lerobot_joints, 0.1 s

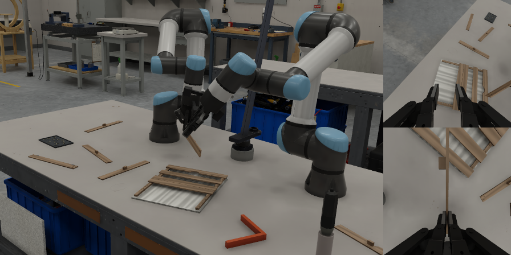R joints 41 -21 136 114 96 -16, 214 -140 153, 6 -9 -99, 83 -54 10, 3. L joints 4 -8 120 130 58 -46, 501 127 270, 23 -54 -81, -84 -53 12, 32. Camera 1555 1042 698, -72 -62 -29, -66 75 3
{"right_j1.pos": 41.1, "right_j2.pos": -20.9, "right_j3.pos": 136.0, "right_j4.pos": 114.2, "right_j5.pos": 95.7, "right_j6.pos": -15.5, "right_grip.pos": 3, "left_j1.pos": 4.1, "left_j2.pos": -7.6, "left_j3.pos": 120.3, "left_j4.pos": 130.3, "left_j5.pos": 58.0, "left_j6.pos": -46.5, "left_grip.pos": 38}

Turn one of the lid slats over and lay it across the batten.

{"right_j1.pos": 30.5, "right_j2.pos": -16.5, "right_j3.pos": 130.2, "right_j4.pos": 109.6, "right_j5.pos": 84.5, "right_j6.pos": -18.0, "right_grip.pos": 0, "left_j1.pos": 3.8, "left_j2.pos": -4.4, "left_j3.pos": 126.3, "left_j4.pos": 143.0, "left_j5.pos": 51.8, "left_j6.pos": -54.5, "left_grip.pos": 37}
